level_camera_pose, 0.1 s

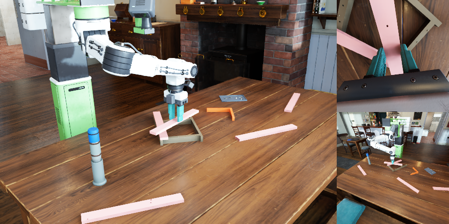R 17 533 1297, 0 100 0, 78 0 -62, 34. Base. Camera 625, -1 36 93, 100 3 0
R504633574500600500578500438034 B500500500

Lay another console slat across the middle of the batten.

R504634581500600500592500460000
